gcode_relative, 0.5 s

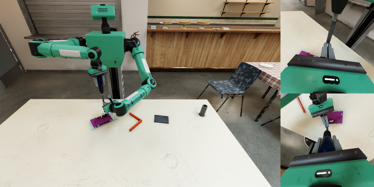R 524 30 1061, 3 2 -100, 65 -76 0, 37. L 535 40 889, -66 -68 -32, -72 69 1, 3. Base. Camera 1297 309 1510, -83 0 -56, -1 100 1

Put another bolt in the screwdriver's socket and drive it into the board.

T1 G91 G1 X0.0 Y0.0 Z0.0 A0.0 B0.0 C0.0 S0.2
T2 G91 G1 X-0.5 Y0.0 Z-0.6 A-0.2 B-0.3 C-0.1 S17.6
